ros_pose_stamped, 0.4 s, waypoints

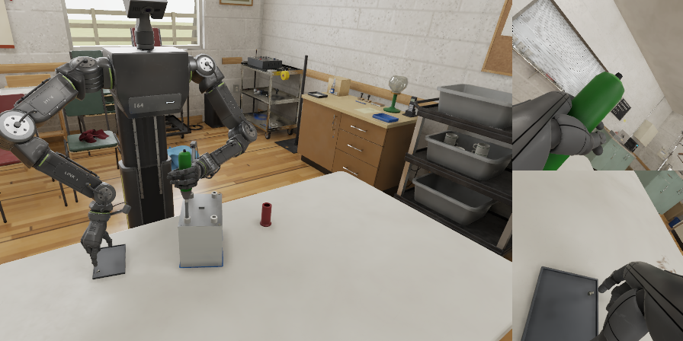R 376 -289 46, -12 12 -98, 70 -70 -17, 48, tips 13 -2 103, 12 80 105, 5 36 62, -8 34 55, -18 33 50. L 499 -88 346, 11 -99 11, -96 -13 -24, 0, tips 13 -46 102, 18 -63 104, 3 -37 104, -10 -50 102, -23 -50 90. Base. Camera 1340 -369 791, -74 51 -44, 54 84 5
right_pose: {position: {x: 0.3763, y: -0.2890, z: 0.0457}, orientation: {x: -0.920, y: -0.381, z: 0.033, w: 0.080}}
right_gripper: {position: 0.0477}
right_thumb: {thumb_x: 0.0128, thumb_y: -0.0020, thumb_z: 0.1035}
right_index: {index_x: 0.0124, index_y: 0.0803, index_z: 0.1045}
right_middle: {middle_x: 0.0055, middle_y: 0.0364, middle_z: 0.0623}
right_ring: {ring_x: -0.0084, ring_y: 0.0343, ring_z: 0.0551}
right_little: {little_x: -0.0178, little_y: 0.0331, little_z: 0.0503}
left_pose: {position: {x: 0.4987, y: -0.0879, z: 0.3462}, orientation: {x: 0.441, y: -0.503, z: 0.609, w: 0.427}}
left_gripper: {position: 0.0000}
left_thumb: {thumb_x: 0.0131, thumb_y: -0.0457, thumb_z: 0.1018}
left_index: {index_x: 0.0175, index_y: -0.0627, index_z: 0.1044}
left_middle: {middle_x: 0.0032, middle_y: -0.0370, middle_z: 0.1041}
left_ring: {ring_x: -0.0103, ring_y: -0.0497, ring_z: 0.1024}
left_little: {little_x: -0.0234, little_y: -0.0495, little_z: 0.0905}
base: {forward: 0.0000, left: 0.0000, turn_left: 0.000}

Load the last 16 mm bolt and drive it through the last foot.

right_pose: {position: {x: 0.3764, y: -0.2890, z: 0.0455}, orientation: {x: -0.920, y: -0.381, z: 0.033, w: 0.080}}
right_thumb: {thumb_x: 0.0128, thumb_y: -0.0021, thumb_z: 0.1035}
right_middle: {middle_x: 0.0055, middle_y: 0.0364, middle_z: 0.0624}
right_ring: {ring_x: -0.0084, ring_y: 0.0343, ring_z: 0.0544}
right_little: {little_x: -0.0177, little_y: 0.0332, little_z: 0.0503}
left_pose: {position: {x: 0.4988, y: -0.0873, z: 0.3404}, orientation: {x: 0.442, y: -0.504, z: 0.607, w: 0.426}}
left_thumb: {thumb_x: 0.0139, thumb_y: -0.0705, thumb_z: 0.0878}
left_index: {index_x: 0.0174, index_y: -0.0573, index_z: 0.1046}
left_middle: {middle_x: 0.0053, middle_y: -0.0258, middle_z: 0.0979}
left_ring: {ring_x: -0.0103, ring_y: -0.0496, ring_z: 0.1024}
left_little: {little_x: -0.0229, little_y: -0.0490, little_z: 0.0912}
base: {forward: 0.0000, left: -0.0001, turn_left: 0.000}
